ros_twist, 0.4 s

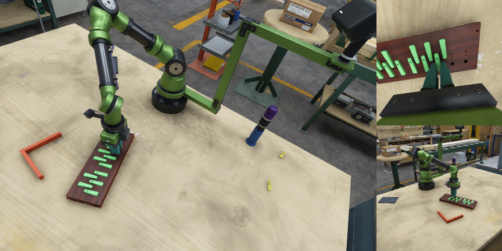R 367 28 804, 0 0 -100, -93 -36 0, 12. Camera 654 378 1460, -62 -24 -74, -53 83 18

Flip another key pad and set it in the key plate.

twist: {linear: {x: -0.001, y: 0.001, z: -0.015}, angular: {x: 0.02, y: 0.01, z: 0.00}}
gripper: {position: 0.009}
